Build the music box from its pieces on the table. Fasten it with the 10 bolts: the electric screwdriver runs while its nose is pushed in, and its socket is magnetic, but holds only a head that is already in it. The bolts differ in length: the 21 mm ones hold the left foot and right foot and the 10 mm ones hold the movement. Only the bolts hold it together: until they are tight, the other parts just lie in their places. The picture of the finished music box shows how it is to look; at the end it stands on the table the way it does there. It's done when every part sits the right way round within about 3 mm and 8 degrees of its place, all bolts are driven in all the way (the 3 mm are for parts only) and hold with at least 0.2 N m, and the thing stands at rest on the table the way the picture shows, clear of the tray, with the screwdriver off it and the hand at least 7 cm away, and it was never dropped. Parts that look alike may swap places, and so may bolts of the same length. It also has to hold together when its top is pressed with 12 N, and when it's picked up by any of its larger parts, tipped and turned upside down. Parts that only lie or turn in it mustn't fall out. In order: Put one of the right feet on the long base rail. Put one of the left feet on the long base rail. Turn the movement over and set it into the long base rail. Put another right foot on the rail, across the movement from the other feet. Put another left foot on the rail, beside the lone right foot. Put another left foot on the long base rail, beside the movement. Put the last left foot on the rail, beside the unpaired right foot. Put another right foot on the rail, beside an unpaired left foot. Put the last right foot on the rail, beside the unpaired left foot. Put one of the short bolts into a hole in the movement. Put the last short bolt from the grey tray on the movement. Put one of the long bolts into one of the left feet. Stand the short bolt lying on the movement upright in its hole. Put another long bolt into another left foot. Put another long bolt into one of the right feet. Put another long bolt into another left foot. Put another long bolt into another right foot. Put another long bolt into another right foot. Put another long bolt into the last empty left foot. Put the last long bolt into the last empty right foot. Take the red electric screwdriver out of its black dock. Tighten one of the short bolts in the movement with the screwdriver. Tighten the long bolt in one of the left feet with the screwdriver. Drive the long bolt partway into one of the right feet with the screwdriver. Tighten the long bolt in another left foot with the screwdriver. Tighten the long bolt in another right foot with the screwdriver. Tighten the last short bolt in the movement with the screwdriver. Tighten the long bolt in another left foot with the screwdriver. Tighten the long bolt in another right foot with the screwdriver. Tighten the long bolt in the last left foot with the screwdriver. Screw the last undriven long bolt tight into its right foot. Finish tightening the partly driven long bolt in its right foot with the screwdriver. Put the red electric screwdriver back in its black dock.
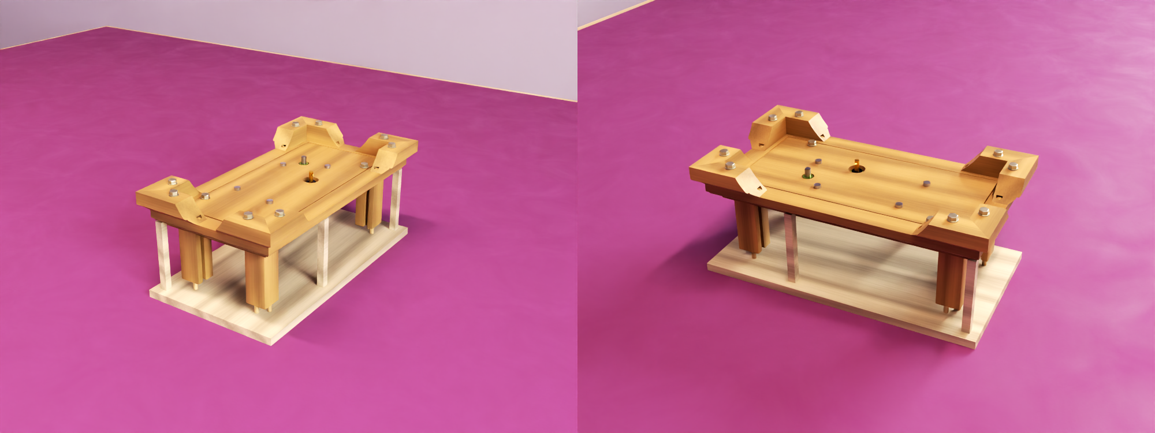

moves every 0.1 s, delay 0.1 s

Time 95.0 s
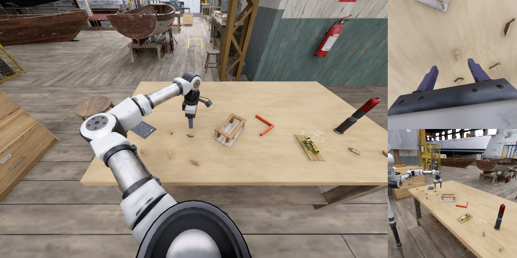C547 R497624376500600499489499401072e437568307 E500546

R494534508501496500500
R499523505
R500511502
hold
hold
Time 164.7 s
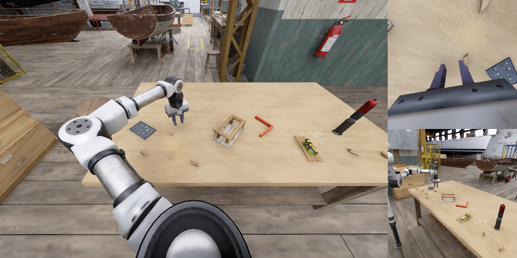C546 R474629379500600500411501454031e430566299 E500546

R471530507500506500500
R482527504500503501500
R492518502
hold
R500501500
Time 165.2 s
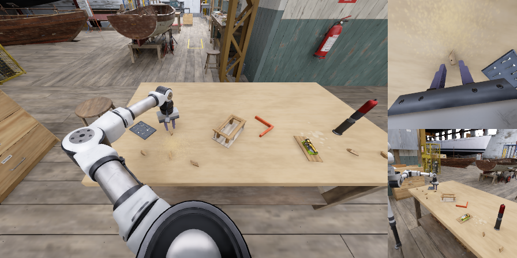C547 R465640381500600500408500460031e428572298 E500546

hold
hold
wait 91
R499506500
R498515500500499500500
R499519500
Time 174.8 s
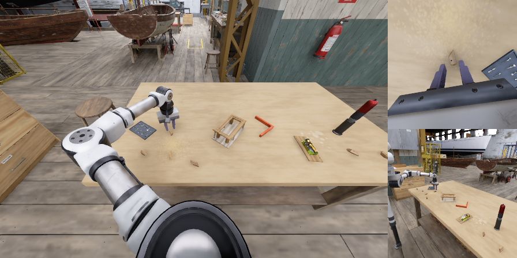C546 R465641381500600500408500460031e428573298 E500546

R500517500500500500477
R500510499500500500500
R500504499
hold
hold
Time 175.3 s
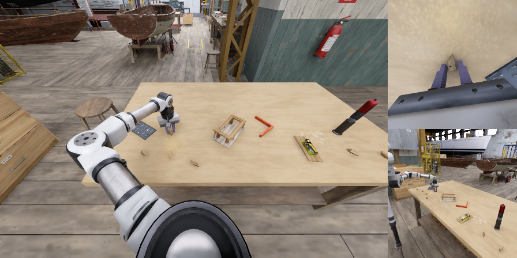C547 R465648380500600500409500459020e428576298 E500546

hold
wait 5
Re501495501
hold
hold
R500500500
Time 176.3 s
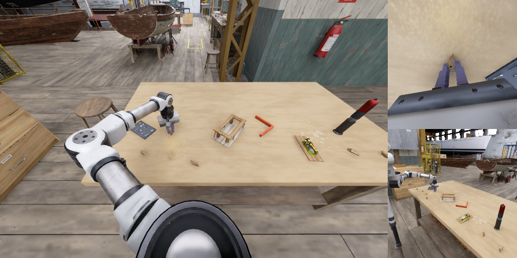C547 R465647381500600500409500459016e428574299 E500546

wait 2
R501494499
R504484498
R511473496500498500500
R521466492500496500500
R529465490500495500500
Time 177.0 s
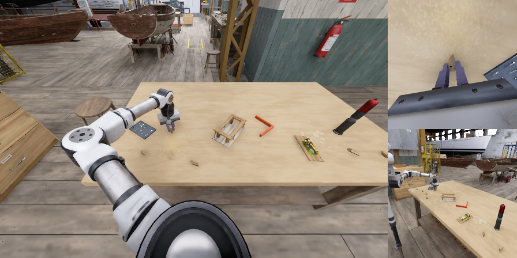C547 R468639379500600500410500457016e429568298 E500546

R536468489500494499500
R540475488499493499500
R543480487499493500500
R544484487500493500500
R545486487500493500500
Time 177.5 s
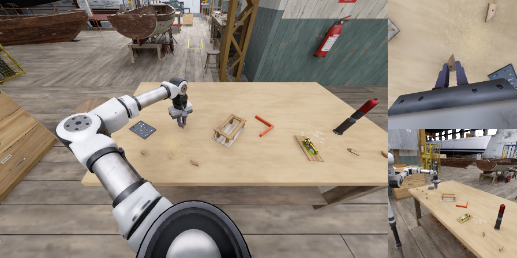C547 R486625373500600500415500448016e432561301 E500546

R545489488500493499500
R546490488500493499500
R546492487500493499500
R547494486500493500500
R547497485500493500500
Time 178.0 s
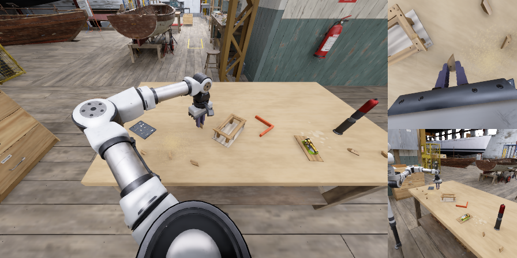C547 R513619366500600500423501436016e443555310 E500546

R548500485500493500500
R547504486500493499500
R544507487500493499500
R535511489500494500500
R524515492500496500500
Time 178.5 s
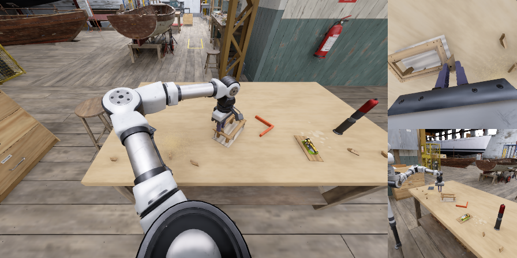C547 R535620359501600500431501427016e455554318 E500546

R513513496500498499500
hold
hold
hold
hold
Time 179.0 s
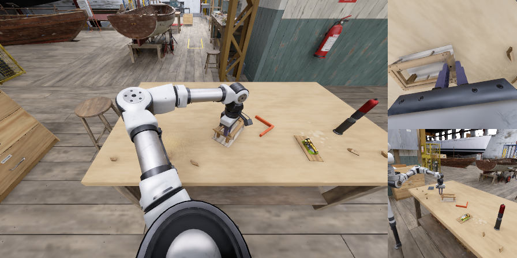C547 R542624357501600500434501425016e459556321 E500546

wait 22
R501501499
R503505499
R504508499
R503508499
R501507499
R500506500
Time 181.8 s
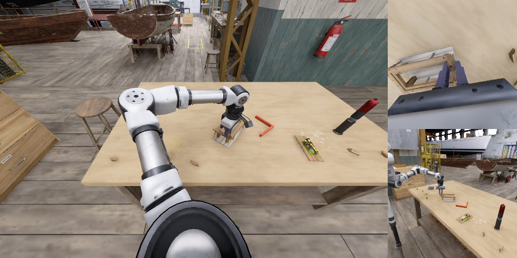C547 R543627356501600500434501425016e460557321 E500546

R500504500
R500503500
R500503500
R500503500
hold
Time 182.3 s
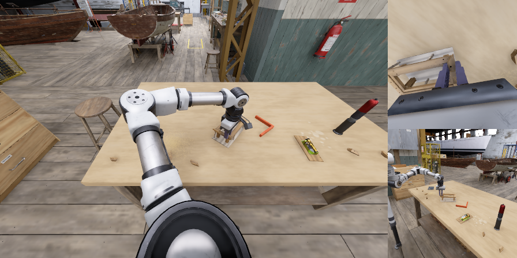C546 R543629356501600501434501424016e460558322 E500546

hold
hold
hold
hold
R500502500500500500514
R500502500500500500509
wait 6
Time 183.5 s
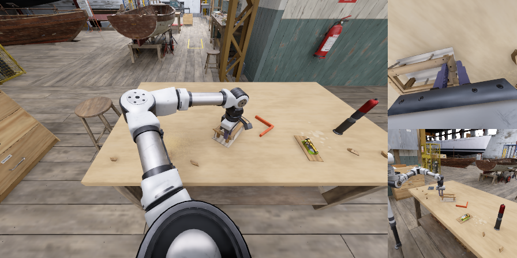C546 R543630356501600501435501424028e460558322 E500546

R500497500
R500492500
R500487500
R500483500
R500485500
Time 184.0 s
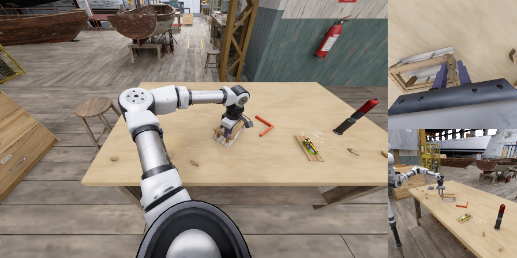C547 R543626356501600501434501424025e460557321 E500546

R500492500
hold
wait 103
R500497500
R500491500
R500484500e500484501
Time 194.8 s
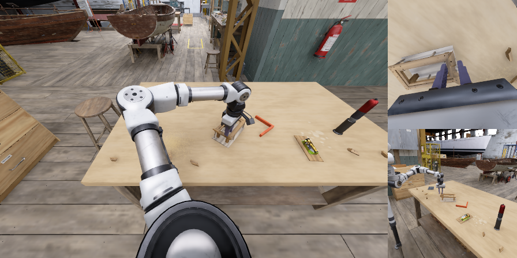C547 R543622356501600501434501424025e460555321 E500546

R500477500e500475501
R500472500e500470502
R500471500e499469503
R500470500e499468503
R500472500e499470504
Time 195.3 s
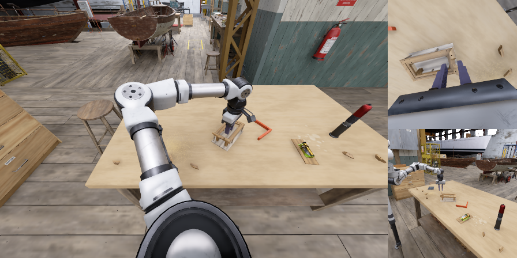C547 R544619356501600501435501424025e460552320 E500546

R500477500e498475505
R500484500e498482505
R500491500e498490505
hold
hold
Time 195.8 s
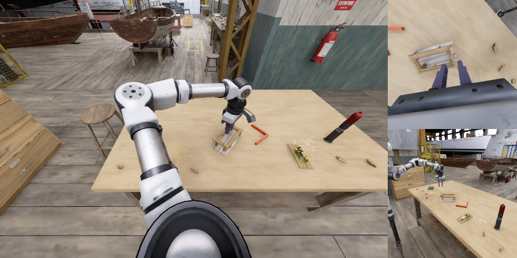C547 R544621356501600501435501424025e460554321 E500546

hold
hold
hold
hold
hold
B500498500
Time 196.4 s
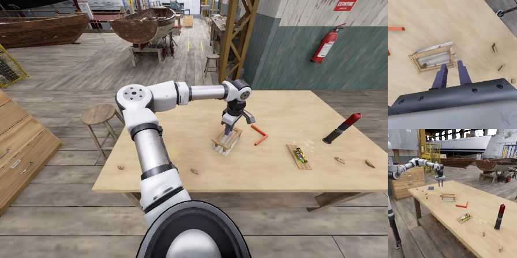C547 R544621356501600501435501424025e460554321 E500546

B501494500
B502490500
B502487500
B502483500
B503480500
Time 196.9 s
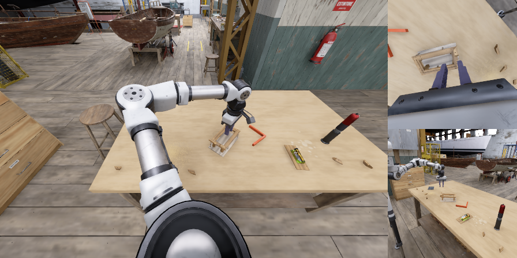C547 R544621356501600501435501424025e459554320 E500546

B504477500
B504473500
B504470500
B504467500
B505465500
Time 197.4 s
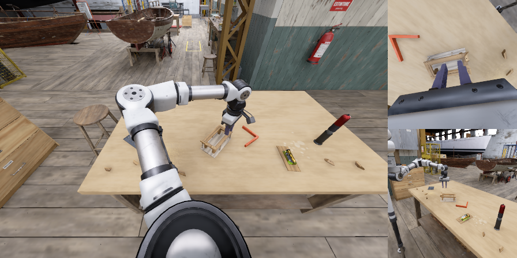C546 R544621356501600501435501424025e458554320 E500546

B506463500
B506461500
B506459500
B506458500
B506456500
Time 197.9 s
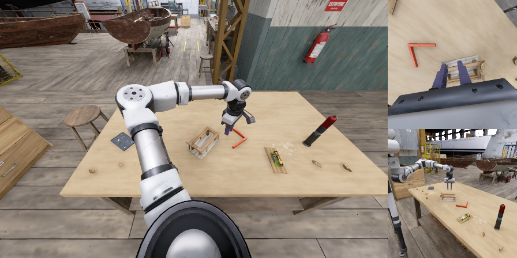C546 R544621356501600501435501424025e458554320 E500546

B507455500
B507455500
B507455500
B506455500
B506455500
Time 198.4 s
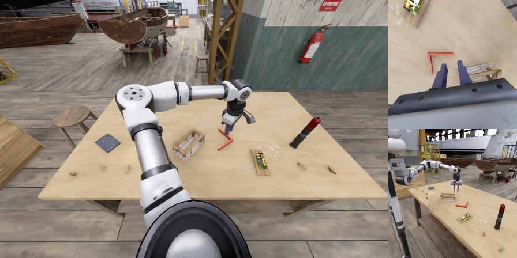C547 R544621356501600501435501424025e458554320 E500546

B506456500
B507457500
B506459500
B506460500
B506462500
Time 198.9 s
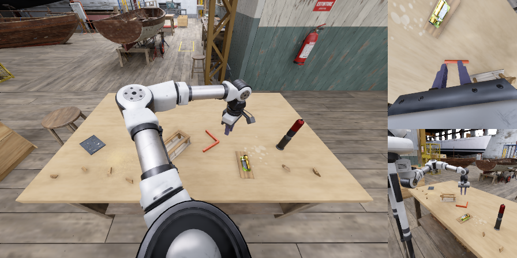C547 R543621356501600501435501424025e458554320 E500546

B505464500
B505467499
B504470500
B504472500
B504475500
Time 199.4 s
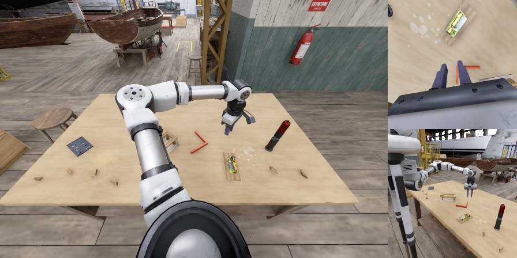C547 R543621356501600501435501424025e459554320 E500546

B503479500
B502483500
B502486500
B502489500
B501493500
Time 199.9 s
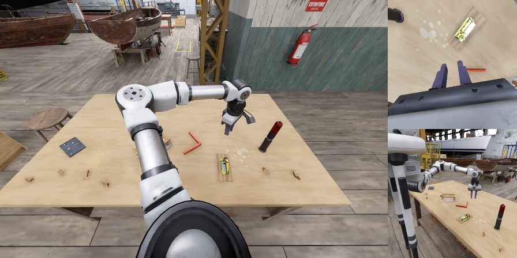C546 R544621356501600501435501424025e460554321 E500546

hold
hold
hold
hold
hold
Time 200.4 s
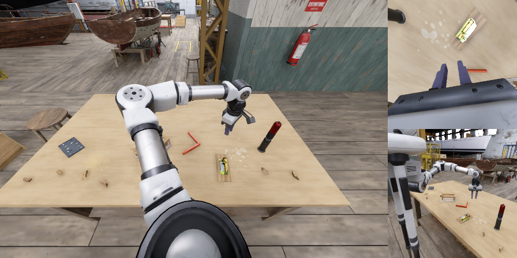C547 R544621356501600501435501424025e460554321 E500546

hold
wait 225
R500500500500500500531
R500496497500497503500
R500493494501493508540
R500496490502490511540
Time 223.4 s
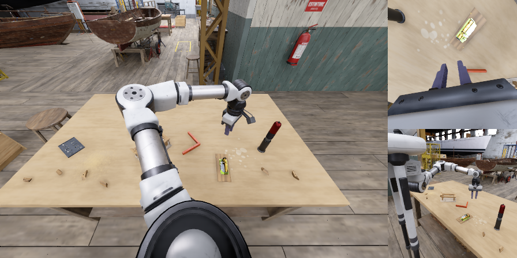C547 R543620356499600501436500423031e461553321 E500546

R499502487502489512540e519492505
R499507485503488513540
R500511485503488513536
R501513485504488513500
R500515485505488514500
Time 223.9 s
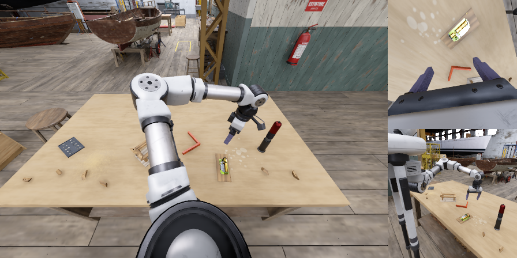C547 R543623348474597503456491411109e474546324 E500546

R500518485505489513500
R499520486505489513500
R499522486506489513500
R500524485507489513500
R500527486508490513500
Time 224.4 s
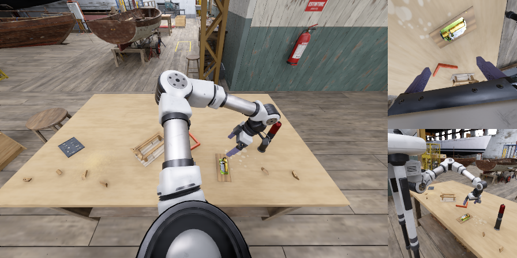C547 R543633340450587504478493403110e491549328 E500546

R500530488508490513500
R499536489507491511500
R499541489507492510500
R499537492505495507500
R500528496
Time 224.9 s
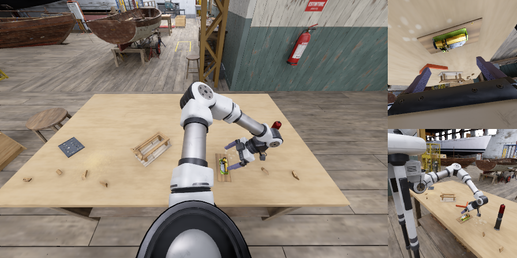C547 R542652334432573505496503400110e507562332 E500546

R500515499
R500505499
hold
R500500500
hold
